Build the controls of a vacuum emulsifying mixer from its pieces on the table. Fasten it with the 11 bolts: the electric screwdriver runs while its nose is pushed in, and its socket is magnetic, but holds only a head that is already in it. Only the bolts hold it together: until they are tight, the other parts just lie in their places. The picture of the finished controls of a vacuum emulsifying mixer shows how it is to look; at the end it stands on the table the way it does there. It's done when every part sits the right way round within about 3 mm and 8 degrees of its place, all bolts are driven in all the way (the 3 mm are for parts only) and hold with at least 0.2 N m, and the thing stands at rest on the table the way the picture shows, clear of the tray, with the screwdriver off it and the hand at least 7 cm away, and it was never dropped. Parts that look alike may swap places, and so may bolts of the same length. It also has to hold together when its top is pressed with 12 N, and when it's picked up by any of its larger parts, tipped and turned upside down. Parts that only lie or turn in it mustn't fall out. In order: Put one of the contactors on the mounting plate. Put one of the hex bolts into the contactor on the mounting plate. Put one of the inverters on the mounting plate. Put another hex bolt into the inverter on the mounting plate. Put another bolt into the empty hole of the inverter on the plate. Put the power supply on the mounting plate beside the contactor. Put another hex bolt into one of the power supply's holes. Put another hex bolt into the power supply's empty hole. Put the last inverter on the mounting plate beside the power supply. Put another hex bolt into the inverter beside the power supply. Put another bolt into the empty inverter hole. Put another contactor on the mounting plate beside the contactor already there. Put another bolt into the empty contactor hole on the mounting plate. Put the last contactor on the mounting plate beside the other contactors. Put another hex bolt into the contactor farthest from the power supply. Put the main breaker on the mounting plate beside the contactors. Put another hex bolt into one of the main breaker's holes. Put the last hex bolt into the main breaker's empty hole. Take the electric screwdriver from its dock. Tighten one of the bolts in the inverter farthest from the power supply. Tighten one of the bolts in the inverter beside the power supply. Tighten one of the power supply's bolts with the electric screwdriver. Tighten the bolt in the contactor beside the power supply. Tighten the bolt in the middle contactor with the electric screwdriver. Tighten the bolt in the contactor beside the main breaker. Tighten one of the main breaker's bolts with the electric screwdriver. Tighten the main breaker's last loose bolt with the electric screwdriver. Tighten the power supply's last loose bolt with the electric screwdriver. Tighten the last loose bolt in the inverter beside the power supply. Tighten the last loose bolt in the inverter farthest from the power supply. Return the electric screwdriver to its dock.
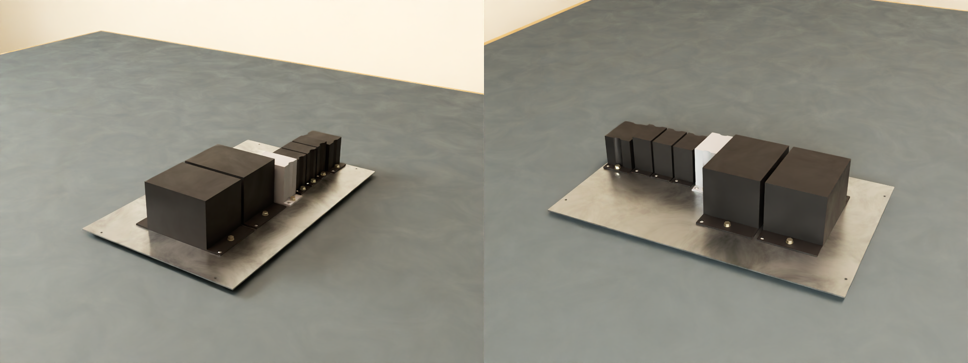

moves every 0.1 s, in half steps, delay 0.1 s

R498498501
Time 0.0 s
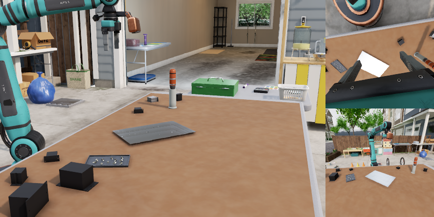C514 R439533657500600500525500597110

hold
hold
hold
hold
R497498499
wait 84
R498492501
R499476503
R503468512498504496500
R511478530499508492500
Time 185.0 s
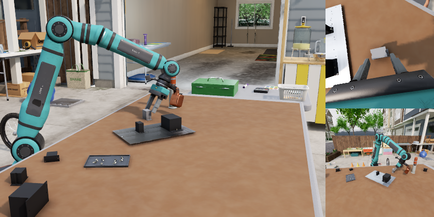C514 R483608666457587475449500586058

R496454500514500477500
R483458492518500470505
R475462487520500465500
R474468485521500463497
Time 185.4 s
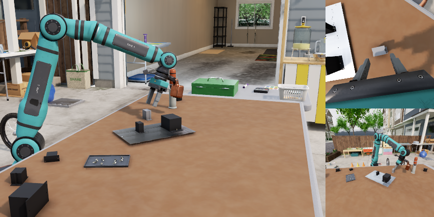C514 R482600666470594483449500586063

R479490487519500468500
R485516491517500473500
R493534494510500483500
R497536497
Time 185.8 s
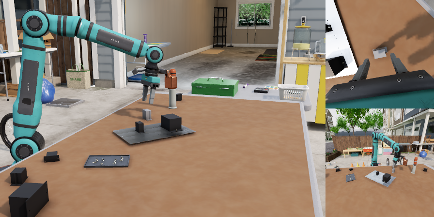C514 R479600664489599494449500586060

R497524499
hold
R497500499
hold
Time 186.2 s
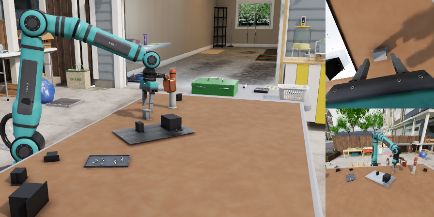C514 R479605664491599495449500586060

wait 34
R497500499
R497512499
R497526499
R497536497
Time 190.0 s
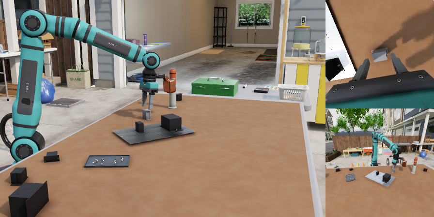C514 R479608664491599495449500586060

R497540497
R495536498
R495530498
R495522498
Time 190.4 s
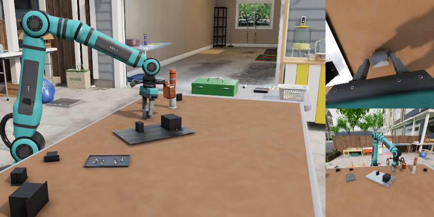C514 R478614664491599495449500586060

R497516499
R497510499
R499506498
hold
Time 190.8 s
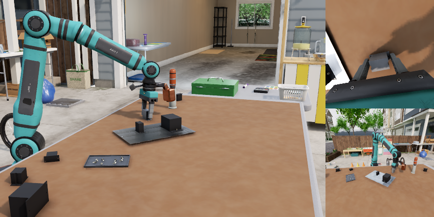C514 R478617664491599495449500586060

R497500499
R497498499500500500460
R497498499500500500460
R499498498500500500460
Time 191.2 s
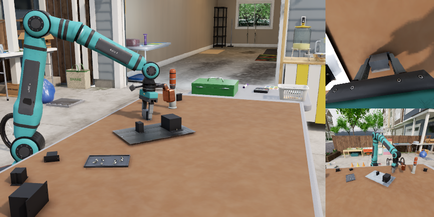C514 R478617664491599495449500586041

R499498498500500500490
R497498499500500500490
R497498499502500499490
hold
hold
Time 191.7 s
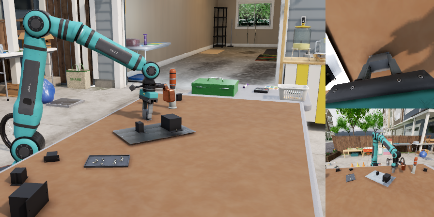C514 R478617664491600495449500586041

hold
hold
hold
R497498499500500500500
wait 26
R497494499
R497480499
R498462495
R500448480
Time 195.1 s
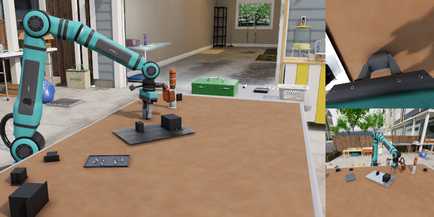C514 R478615663491599495449500586041

R500444461
R500458430
R500474404
R501488388
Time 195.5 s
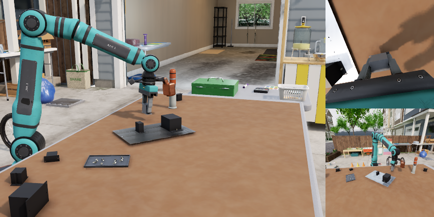C514 R478607653491600496449499586041

R503494383
R503496381498502501500
R503496381
R502496385
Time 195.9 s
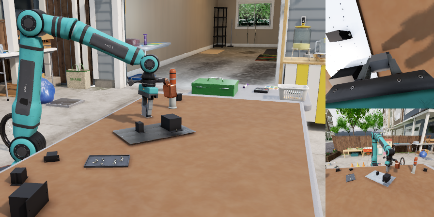C514 R479606634491600496450499587041

R504498394
R503506411
R503518431
R500526456
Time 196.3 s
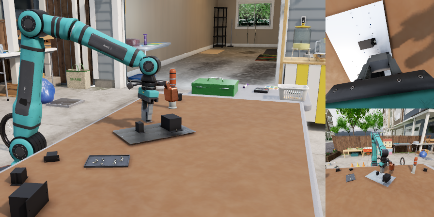C514 R480607616491599496450499587041

R501526478
R499518492
hold
hold
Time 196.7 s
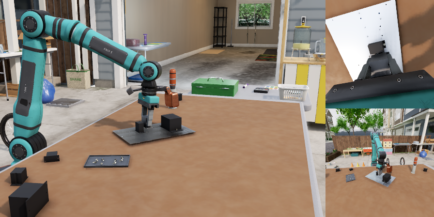C514 R481611612491599495450500587041

hold
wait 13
R497502497
R493510494
R491516495
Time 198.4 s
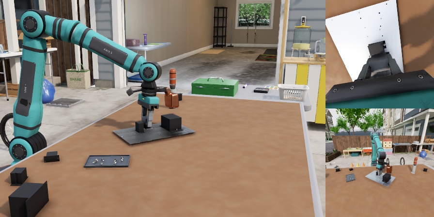C514 R480612611491599495450500587041

R493514499
R496510500
R496506502
R498504501
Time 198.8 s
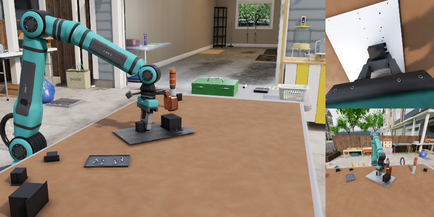C514 R480615611491599495450500587041

R498502501
hold
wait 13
R498500501500500500514
R498500501500500500508
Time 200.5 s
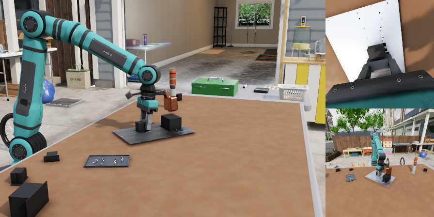C514 R479615611491599495450500587043

hold
hold
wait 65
R500494500
R500480500
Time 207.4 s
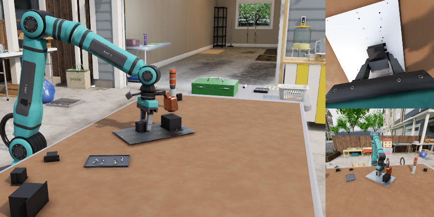C514 R479615611491599495450500587049

R501464502
R501450502
R503444501
R504438500501504497500
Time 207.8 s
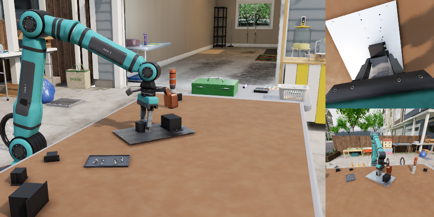C514 R480609611491599495450500587049

R502436495501508497500
R497440479503516492500
R491452465506526489500
R487470451508534483500
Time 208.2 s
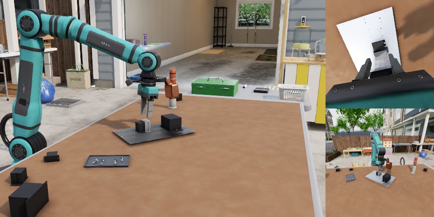C514 R480598609494600497456500590049

R485486445507538482464
R483496442505540481500
R483502442504540479500
R483504440502540480500
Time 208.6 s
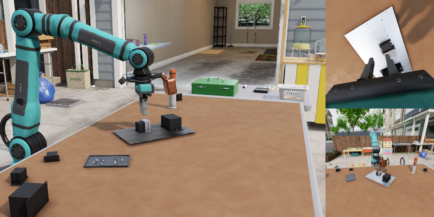C514 R478596598507600502482500598013

R484502439501540478500
R483502440499540478500
R483502440497540479500
R481504441496540480500
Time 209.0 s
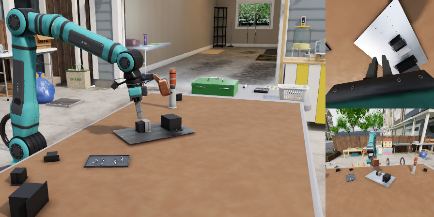C514 R475597588518598500504499600013

R481504441496542480500
R481502441493540479500
R482502438493540479500
R482502438491540480500
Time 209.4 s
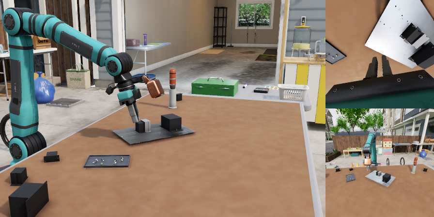C514 R472598577530595491529499596013

R481502436490540482500
R482502438488540483500
R482502438488540483500
R480502439486542482500
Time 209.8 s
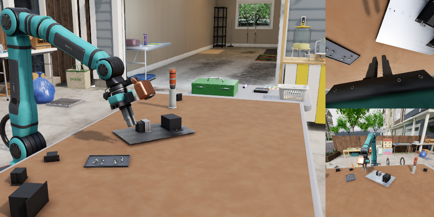C514 R469599565536591478553499585013

R478500435484542483500
R476502436483540486500
R476502436484540488500
R477504438484538488500
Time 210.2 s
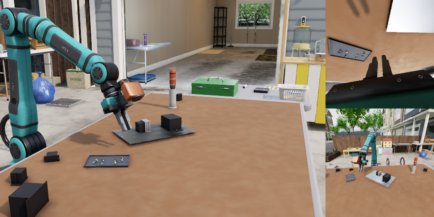C514 R465599553537584461573499569013

R478506440484536489500
R483516440485528491500
R487524445489522494500
R492530458
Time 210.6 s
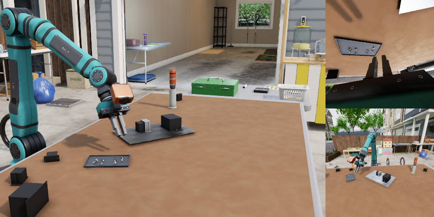C514 R462603541533577446586499551013

R495528474496506500500
R497518488
R498508496
hold
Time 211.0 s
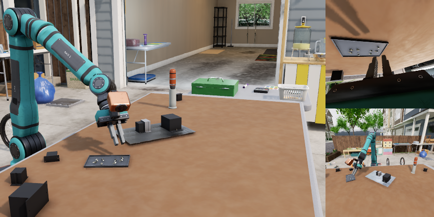C514 R461607537532576444587500549013

hold
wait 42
R501502497497500499500
R502506495494500496500
R504508494491500495500
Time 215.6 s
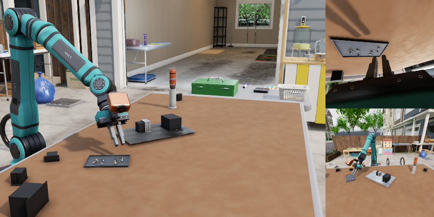C514 R462607537532576443587500549013

R504506494489500494500
R504506494489500494500
R504508494489500494500
R503508497489500494500
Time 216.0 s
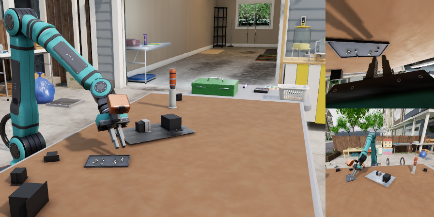C514 R463609535535570438587500549013

R503508497489500494500
R501506497490500493500
R501508497490500493500
R499508498491500495500
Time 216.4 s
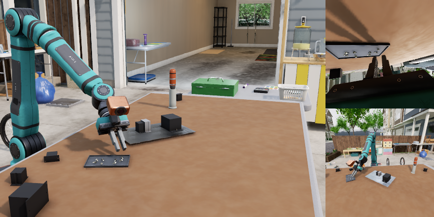C514 R463611534537565434587500548013

R500508500489500496500
R500506500491500495500
R500506500491500495500
R500504500494500496500
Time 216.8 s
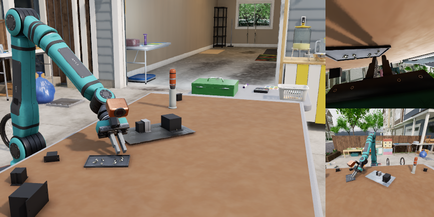C514 R463613534539560430587500549013

R500506500495500498500
R500508500
R500510500
R500510500
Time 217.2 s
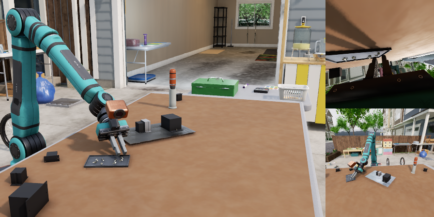C514 R464614534540558429587500548013

R498506501
hold
R498500501
hold
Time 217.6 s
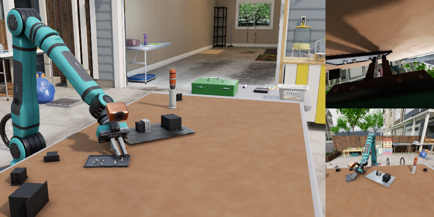C514 R464616534540558429587500548013

hold
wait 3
R499496503499500498487
hold
hold
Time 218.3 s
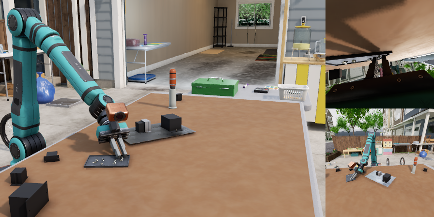C514 R464616534540558429587500549006

R498498501
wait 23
R499496503
R499480503
R498462505
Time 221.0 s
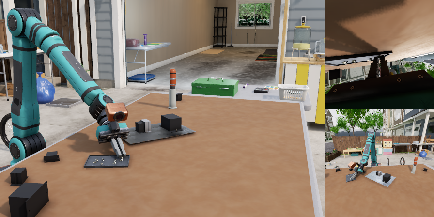C514 R464616534540557428587500548006

R493450514503494501500
R489448525503488503500
R483458531506482504500
R483468536509478505500
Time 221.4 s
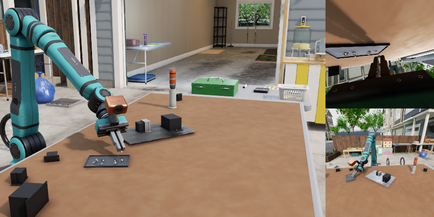C514 R462608536542559431585500552006

R482480534510478507500
R486486528507478506500
R488492523506480504500
R491494519506482504500
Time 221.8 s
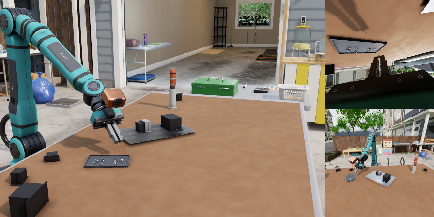C514 R459605542549564441576500564006

R493494518506484504500
R493494518504486505500
R492494517504486505500
R490494517504486505500
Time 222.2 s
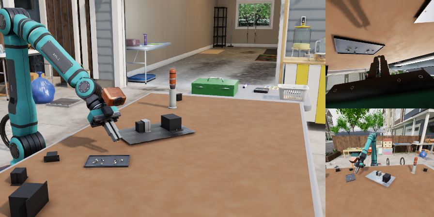C514 R458604545553567448570500571006

R491494519504484505500
R492494521504482505500
R491496524504480505500
R490498526505478507500
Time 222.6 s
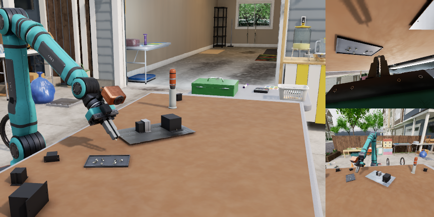C514 R457604548555570455563500577006

R485498531506474508500
R481498537507468512500
R478500545508462514500
R475500548508460514500
